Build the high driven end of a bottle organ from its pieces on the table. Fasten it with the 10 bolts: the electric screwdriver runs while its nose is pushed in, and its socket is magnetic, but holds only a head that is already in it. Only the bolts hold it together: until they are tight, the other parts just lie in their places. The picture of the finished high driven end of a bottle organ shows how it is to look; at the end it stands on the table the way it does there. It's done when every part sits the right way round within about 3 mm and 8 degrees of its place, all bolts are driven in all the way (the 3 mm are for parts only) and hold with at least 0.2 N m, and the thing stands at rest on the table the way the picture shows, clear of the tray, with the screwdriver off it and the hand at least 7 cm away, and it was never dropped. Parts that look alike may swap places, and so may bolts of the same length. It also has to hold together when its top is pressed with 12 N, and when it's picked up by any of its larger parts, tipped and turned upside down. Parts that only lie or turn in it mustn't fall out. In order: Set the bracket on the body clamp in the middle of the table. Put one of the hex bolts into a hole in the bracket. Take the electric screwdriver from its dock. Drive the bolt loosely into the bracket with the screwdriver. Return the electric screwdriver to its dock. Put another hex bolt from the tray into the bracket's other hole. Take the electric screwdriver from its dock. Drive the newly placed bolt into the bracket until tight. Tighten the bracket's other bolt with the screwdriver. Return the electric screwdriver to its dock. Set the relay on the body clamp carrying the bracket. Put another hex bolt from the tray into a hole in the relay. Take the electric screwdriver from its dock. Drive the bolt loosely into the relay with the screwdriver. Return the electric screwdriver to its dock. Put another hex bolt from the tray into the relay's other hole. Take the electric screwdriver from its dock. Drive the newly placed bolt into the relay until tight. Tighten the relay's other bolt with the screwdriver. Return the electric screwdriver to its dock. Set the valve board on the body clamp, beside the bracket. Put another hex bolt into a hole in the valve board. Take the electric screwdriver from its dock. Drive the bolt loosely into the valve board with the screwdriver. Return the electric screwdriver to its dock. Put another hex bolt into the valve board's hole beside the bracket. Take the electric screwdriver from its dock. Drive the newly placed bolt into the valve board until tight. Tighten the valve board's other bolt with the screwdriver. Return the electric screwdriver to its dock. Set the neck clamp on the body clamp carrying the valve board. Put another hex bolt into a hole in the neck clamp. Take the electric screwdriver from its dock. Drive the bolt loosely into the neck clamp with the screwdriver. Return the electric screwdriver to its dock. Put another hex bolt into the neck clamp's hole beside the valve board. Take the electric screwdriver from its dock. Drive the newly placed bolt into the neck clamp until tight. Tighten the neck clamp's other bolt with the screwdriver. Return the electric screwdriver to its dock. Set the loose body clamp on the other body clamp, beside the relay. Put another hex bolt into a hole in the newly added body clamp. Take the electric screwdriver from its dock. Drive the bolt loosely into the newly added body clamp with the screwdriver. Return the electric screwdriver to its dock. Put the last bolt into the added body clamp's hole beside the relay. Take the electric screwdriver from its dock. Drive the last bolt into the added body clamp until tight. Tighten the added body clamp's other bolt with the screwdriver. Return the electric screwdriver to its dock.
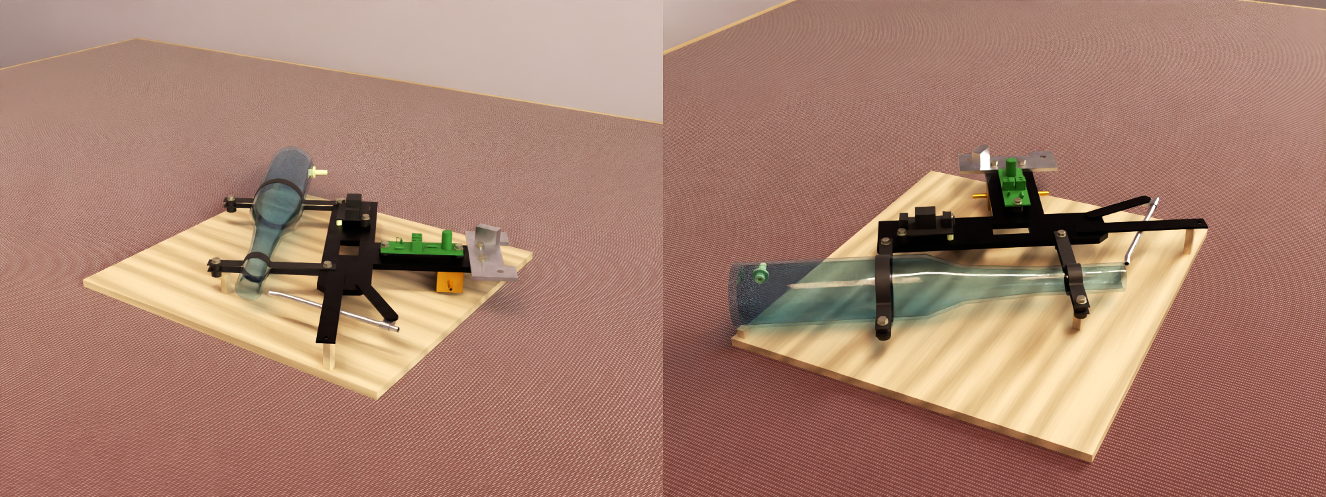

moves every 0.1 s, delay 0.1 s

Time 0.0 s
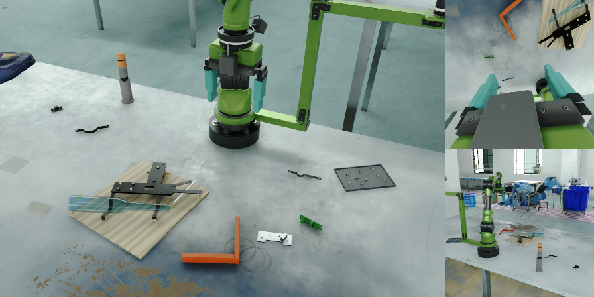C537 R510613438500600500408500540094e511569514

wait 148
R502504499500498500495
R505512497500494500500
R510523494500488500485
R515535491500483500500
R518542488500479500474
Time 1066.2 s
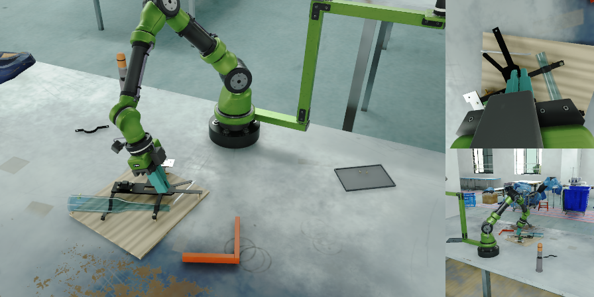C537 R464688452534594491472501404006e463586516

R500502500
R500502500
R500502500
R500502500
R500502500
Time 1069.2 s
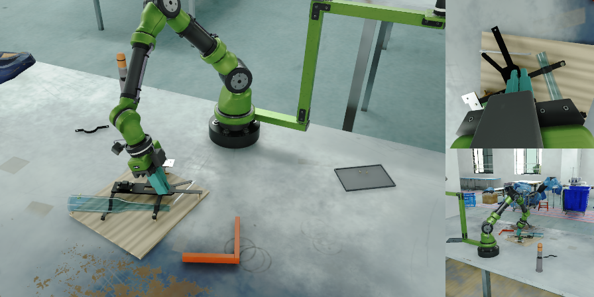C537 R464689452534593491472501404006e464586515

hold
hold
R500502500
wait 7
R501503500
R502503500
hold
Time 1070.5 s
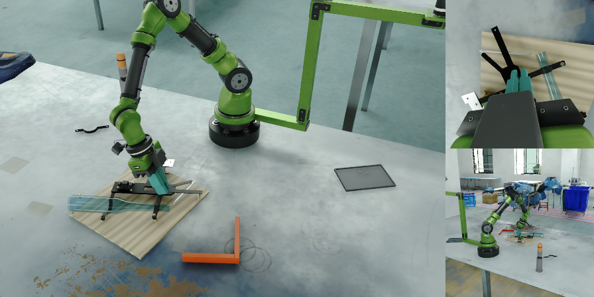C537 R464689452534594491472501404006e464586514

hold
R501503499
hold
R500503499
hold
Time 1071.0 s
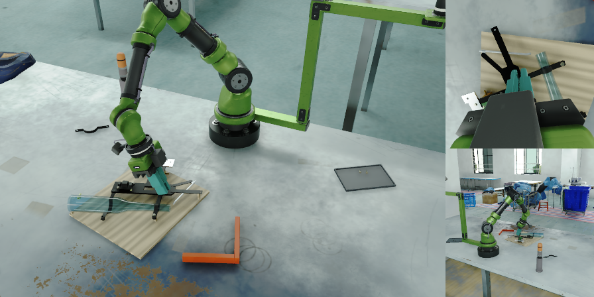C537 R464689452534594491472501404006e464586514

R499503500
R499503501
R500503501
R500503502
R501503502
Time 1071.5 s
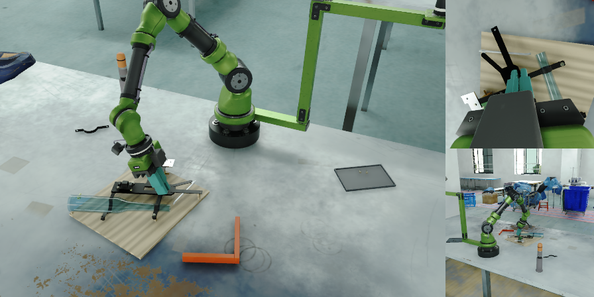C537 R464689452534594491472500404006e464586514

hold
R501503501
hold
hold
hold
hold
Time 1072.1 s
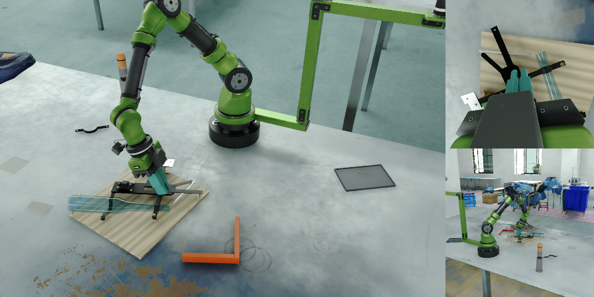C537 R464689452534594491472500404006e464586515

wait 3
R501503500501500500515
R500502500500500500503
R500501500
hold
R500500500
hold
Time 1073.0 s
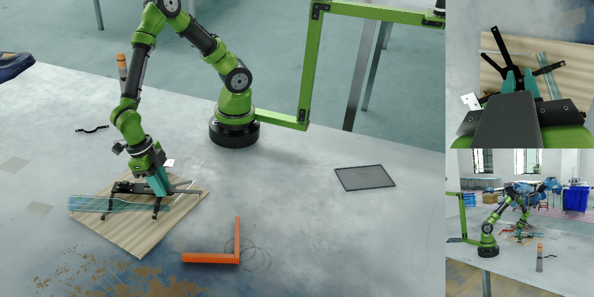C537 R464689452534594491472500404016e464586514

R500499500500500500503
hold
hold
hold
hold
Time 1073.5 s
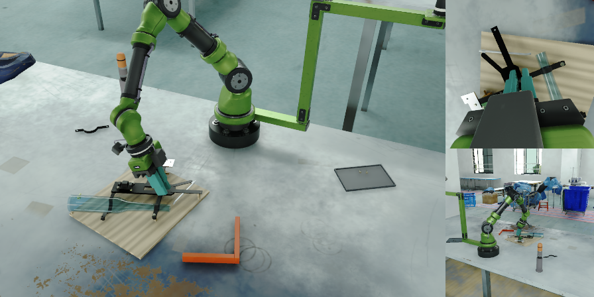C537 R464689452534594491472500404011e464586515

hold
hold
hold
hold
hold
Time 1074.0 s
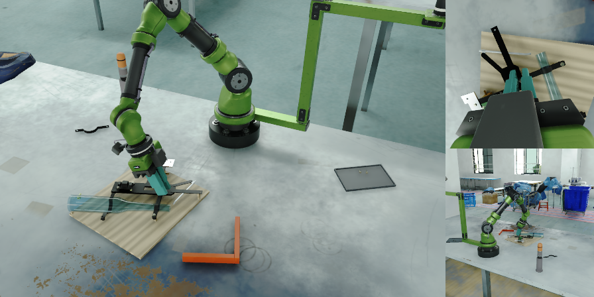C537 R464689452534594491472500404011e464586515

hold
hold
Re503499497
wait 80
R500499500
R499491500
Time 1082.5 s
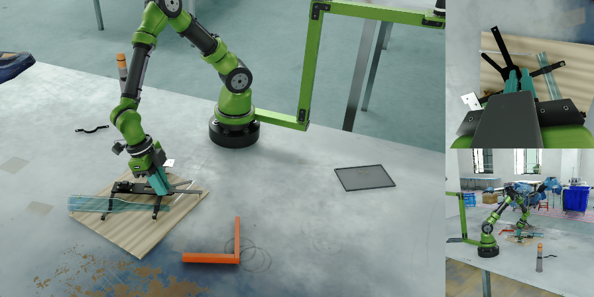C537 R464689452534594491472500404011e465586514

R497483502501502500505
R492477509503508501500
R486475517506515502500
R479472525509521502500
R475470530510525502504
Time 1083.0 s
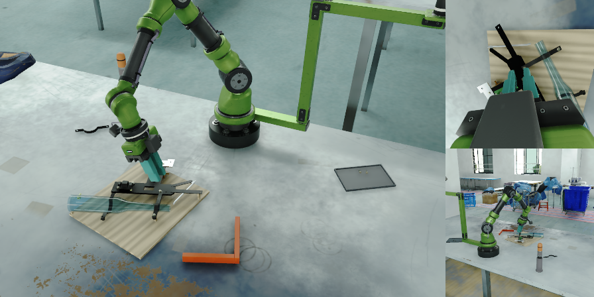C537 R460678457530595491458505410016e471580518

R474471534510529503500e528484509
R475473536511530503504
R475475538510531503500
R474477541510532504504e522491506
R474479543509532505500
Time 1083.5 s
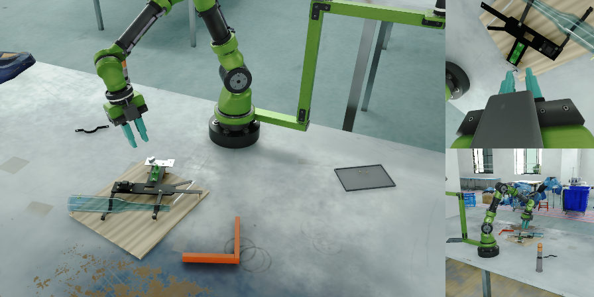C537 R446663476521598495416515447028e484572524

R475480543508531505503
R477481546508532505500
R478482547507532505504
R479482547506533506500
R479482547506533506504
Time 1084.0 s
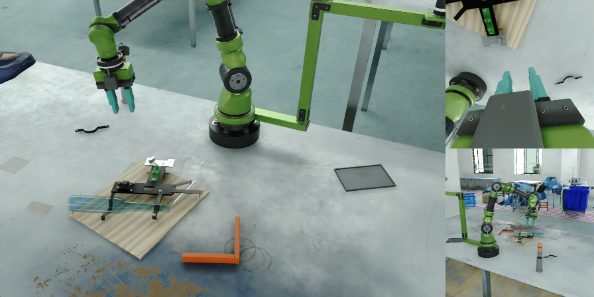C537 R432653500510600499401510506035e494569528

R481482547505533506500
R483483548504533506504
R485484549503533507500
R486485552503533508503
R489487552502533508500
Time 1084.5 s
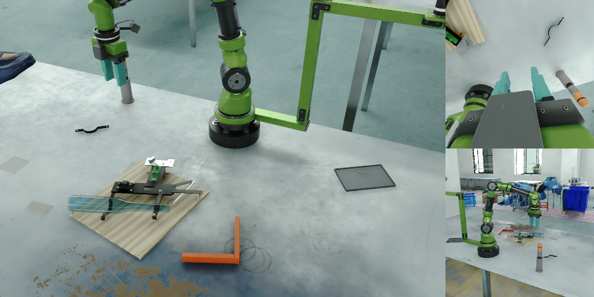C537 R423644525498600504423496564046e498568532

R491488551501533508504e505499501
R491490550500533509500
R491491552499535510504
R493492556498535510500
R493492554498534509504
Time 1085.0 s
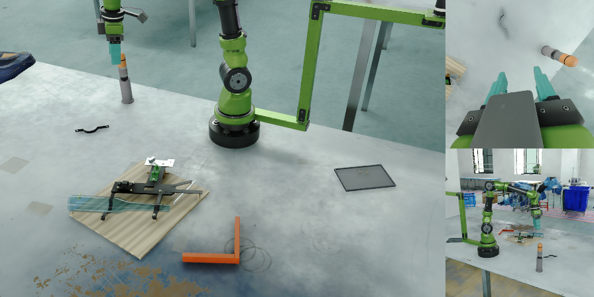C537 R417638553486599508476489596054e500567534

R494492554497534510500
R497493553496533511500e492501499
R500497550496532511500
R500503544496529510500
R501522529497518506500
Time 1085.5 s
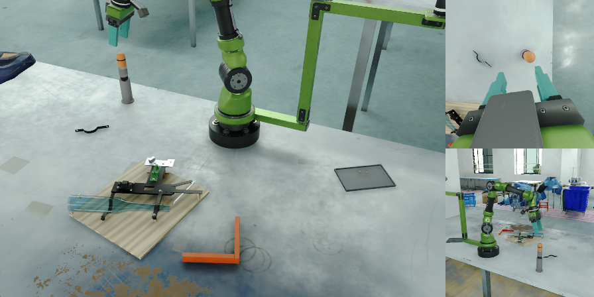C537 R415635580475596513538497593058e497568535

R500540510499506502503e483504496
R497546502
R494542503501500500497e474508494
R494535505
R493529505500500500495e476510497
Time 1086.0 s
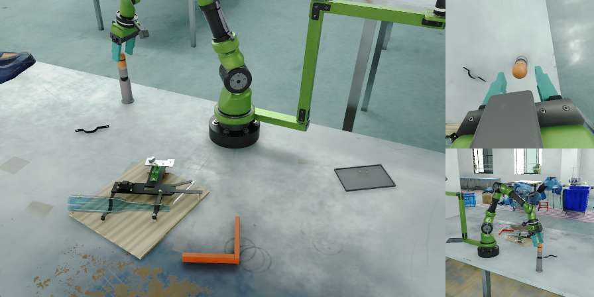C537 R413655586473595515548500588058e486571533

R494526504500500500505e476510496
R494524503e478511495
R496520502
R497515502e487507499
R498508501
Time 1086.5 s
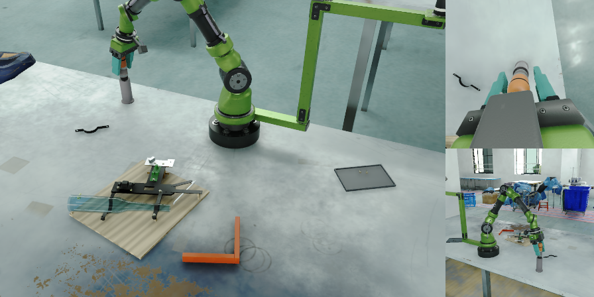C537 R410667588473595515548500588053e474576531

R499502501
R500500500500500500503
R500500500500500500503
R500500500500500500503
R500499500500500500496
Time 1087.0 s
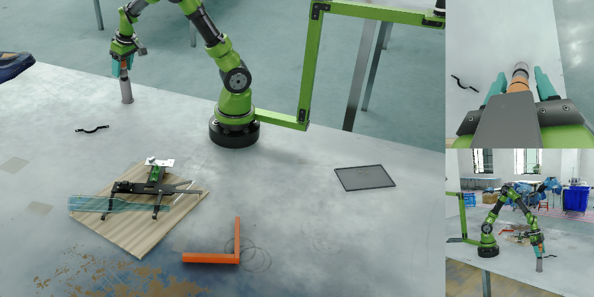C537 R410669589473595515548500588056e473577531

hold
hold
hold
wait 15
R499501499499499501500
R498501499499499501460
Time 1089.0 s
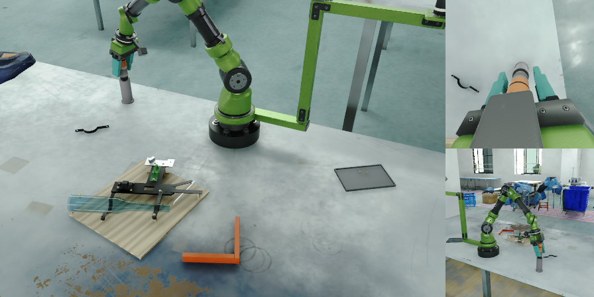C537 R410669589473595515548500588052e473577531

R499501500500500500460
R500500500500500500460
R500500500500500500460
R500500500500500500490
R500500500500500500490
R500500500500500500490
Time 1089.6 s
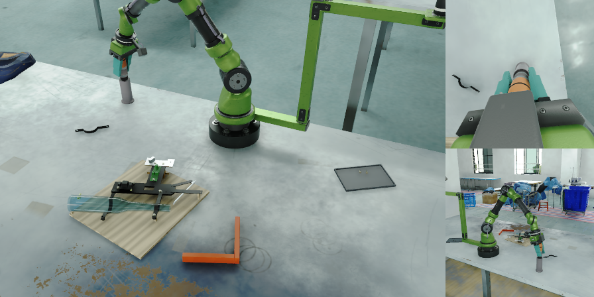C537 R409669588473595514547501588035e473577531

hold
hold
hold
hold
hold
hold
hold
hold
hold
Re503498504
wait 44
R500497500
R500489500
R500478500e507496495
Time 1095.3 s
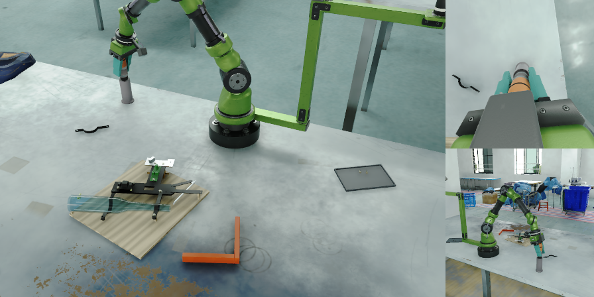C537 R409669588473595514547501588035e473577532

R500469500
R500465499
R498462499
R498463498
R501466493500499500500
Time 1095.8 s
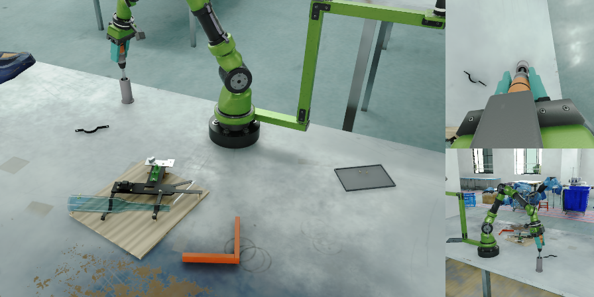C537 R409656588473595514547501588035e480574530

R506472484500498500500
R511483469500497500500
R516492458500496500500
R517497452500496500500
R517499451499496499500
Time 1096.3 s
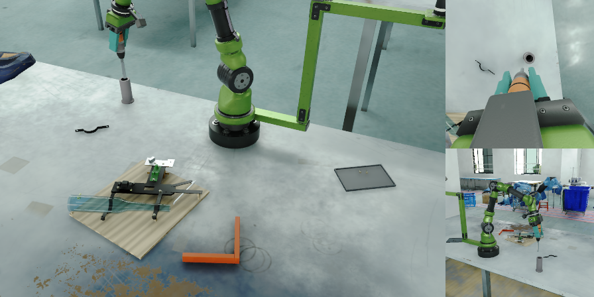C537 R414641576472595513543500590035e496568531

R517501449499496499500
R518501448499496499500
R518501449500495500500
R518501450500495500500
R516502451499495500500
